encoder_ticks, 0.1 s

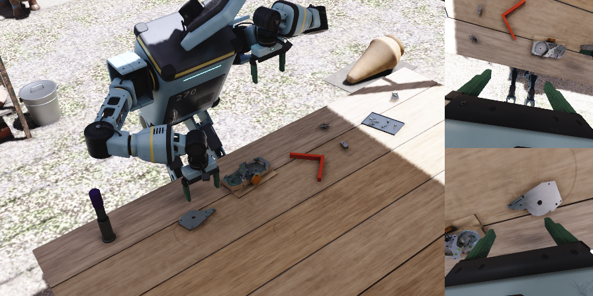R joints 119 49 -94 107 -93 85 60, 502 -242 81, 0 0 -100, -5 -100 0, 103. L joints 144 33 -74 106 118 -110 81, 412 131 360, 0 0 -100, 0 -100 0, 110. Torso joints 354. Base. Camera 1667 -842 1288, -67 40 -62, 57 82 -8
3404,2606,978,3262,995,3018,2735,103,3684,2419,1206,3252,3391,793,2973,110,354,0,0,2048

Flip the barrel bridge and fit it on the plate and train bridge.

3397,2644,979,3239,992,3014,2572,108,3683,2419,1205,3252,3391,793,2973,110,354,0,0,2048
